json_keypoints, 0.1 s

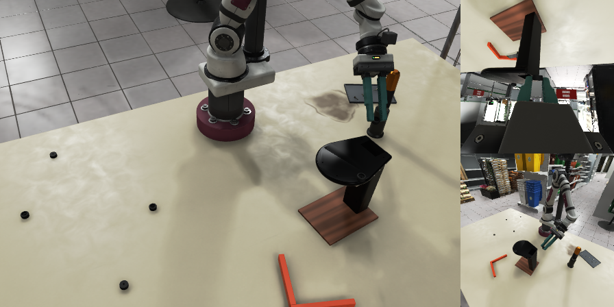R 358 205 226, 71 -28 -64, 36 93 0, 18. Camera 937 -445 871, -65 32 -69, 42 91 2
{"arm": {"points": [272.5, 238.4, 303.4, 351.4, 187.4, 226.3, 365.1, 222.6, 226.4]}}

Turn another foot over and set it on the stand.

{"arm": {"points": [279.7, 228.2, 292.6, 371.4, 174.8, 233.9, 383.6, 206.8, 233.8]}}
